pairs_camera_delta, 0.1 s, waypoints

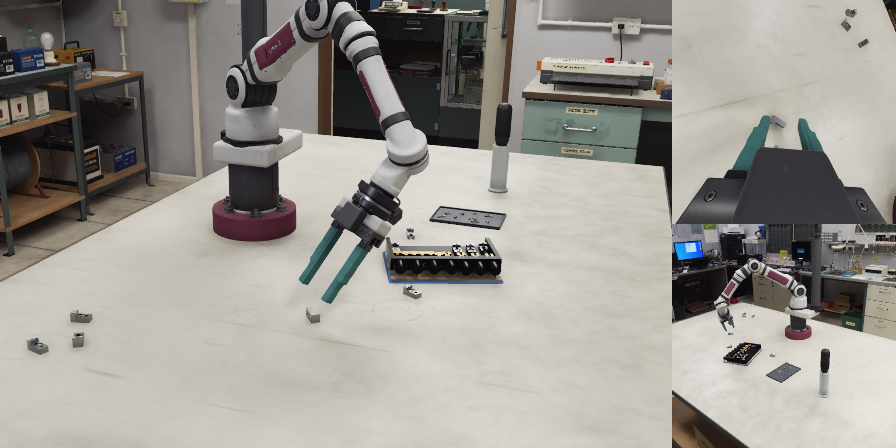R -27 94 1176, -55 83 8, -67 -50 55, 41. Camera 532, 1 -94 -33

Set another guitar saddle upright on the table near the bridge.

position x=+0 y=+8 z=+3 rotation rx=-13.5 ry=+13.4 rz=+6.3
